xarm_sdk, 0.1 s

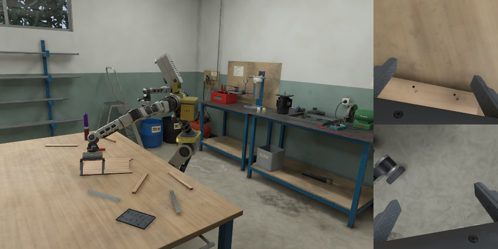R 399 -261 181, 0 0 -100, 88 -47 0, 110. L 342 740 25, -20 45 -87, 91 41 0, 110. Base. Camera -537 2019 708, 23 -94 -25, -97 -24 3
right.set_servo_cartesian([399.3, -260.5, 181.4, -179.9, 0.2, 62.2])
right.set_gripper_position(850)
left.set_servo_cartesian([342.2, 740.4, 24.8, 180.0, -29.8, 114.4])
left.set_gripper_position(850)
base.move(0.0, 0.0, 0.0)

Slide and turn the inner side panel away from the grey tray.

left.set_servo_cartesian([345.3, 736.4, 18.8, 180.0, -29.8, 113.9])
base.move(-0.1, -0.1, 0.0)
